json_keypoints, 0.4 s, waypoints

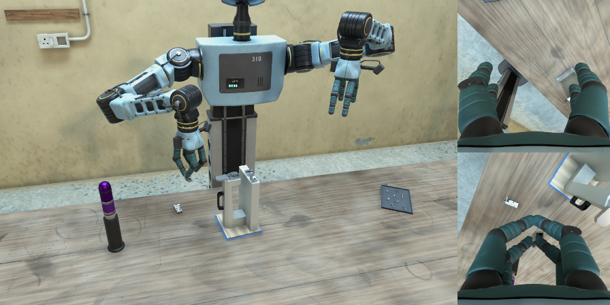R 425 -249 184, 0 0 -100, 78 62 0, 0, tips 19 -5 130, 19 5 130, -19 7 131, -19 -7 131. L 446 208 362, 0 0 -100, 77 -64 0, 112, tips 19 66 131, 19 -66 131, -19 -66 131, -19 66 131. Base. Camera 1327 -333 709, -87 19 -46, 22 98 0
{"right": {"points": [425.5, -248.9, 303.6, 417.2, -254.9, 183.6, 432.9, -242.4, 183.6], "thumb": [18.5, -4.6, 129.5], "index": [18.6, 5.0, 130.2], "middle": [-18.6, 7.2, 130.6], "ring": [-18.6, -7.2, 130.6]}, "left": {"points": [446.4, 208.2, 482.3, 496.9, 165.8, 362.3, 395.9, 250.3, 362.3], "thumb": [18.5, 66.1, 131.0], "index": [18.6, -66.1, 131.0], "middle": [-18.6, -66.1, 131.0], "ring": [-18.6, 66.1, 131.0]}, "base": [0.0, 0.0, 0.000]}

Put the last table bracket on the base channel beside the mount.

{"right": {"points": [424.7, -166.5, 345.3, 419.9, -176.5, 225.4, 426.5, -157.6, 225.2], "thumb": [18.5, 14.4, 118.0], "index": [18.6, -23.9, 109.3], "middle": [-18.6, -23.8, 109.3], "ring": [-18.6, 23.8, 109.4]}, "left": {"points": [446.5, 207.7, 482.6, 496.9, 165.3, 362.6, 395.9, 249.8, 362.6]}}
